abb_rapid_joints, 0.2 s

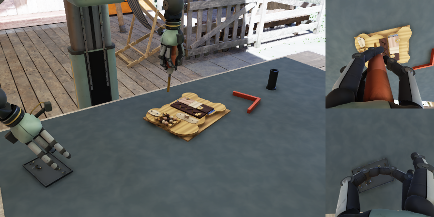R joints 48 52 -59 58 -73 13 85, 540 -365 92, 4 52 -85, 100 2 6, 0, tips 0 -9 128, 23 78 145, 0 6 129, -23 78 145. L joints 97 38 -114 125 -70 -8 84, 402 160 210, 1 -1 -100, 0 100 -1, 27, tips 0 15 144, 23 0 146, 0 -30 147, -23 -1 146. Torso joints 842. Base. Camera 1332 -454 644, -74 45 -50, 52 85 0
T_ROB_R: MoveAbsJ [48.1,51.8,-58.5,58.4,-72.9,12.9,84.8], vmax, fine, tool0;
T_ROB_R: g_MoveTo 0.0;
T_ROB_R: Set_thumb [0.0,-8.7,127.8];
T_ROB_R: Set_index [23.0,77.7,145.1];
T_ROB_R: Set_middle [0.0,5.8,129.3];
T_ROB_R: Set_ring [-23.0,77.6,145.3];
T_ROB_L: MoveAbsJ [96.7,38.1,-114.1,125.1,-69.9,-7.6,84.4], vmax, fine, tool0;
T_ROB_L: g_MoveTo 26.7;
T_ROB_L: Set_thumb [0.0,14.8,143.9];
T_ROB_L: Set_index [23.0,-0.2,146.0];
T_ROB_L: Set_middle [0.0,-29.7,146.6];
T_ROB_L: Set_ring [-23.0,-0.7,146.2];
Set_torso [842.0];
Set_base [0.0,0.0,0.0];

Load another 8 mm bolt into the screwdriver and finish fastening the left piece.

T_ROB_R: MoveAbsJ [49.1,50.5,-62.2,52.0,-74.7,25.9,81.4], vmax, fine, tool0;
T_ROB_R: Set_thumb [0.0,-5.8,125.9];
T_ROB_R: Set_index [23.0,78.2,145.3];
T_ROB_R: Set_middle [0.0,1.3,126.6];
T_ROB_R: Set_ring [-23.0,77.9,144.6];
T_ROB_L: MoveAbsJ [94.4,35.0,-111.3,121.7,-66.1,-7.0,84.2], vmax, fine, tool0;
T_ROB_L: g_MoveTo 12.0;
T_ROB_L: Set_thumb [0.0,-2.1,136.1];
T_ROB_L: Set_index [23.0,-0.7,145.8];
T_ROB_L: Set_middle [0.0,-2.3,137.4];
T_ROB_L: Set_ring [-23.0,-0.1,146.0];
Set_torso [843.5];
Set_base [0.0,0.1,0.0];
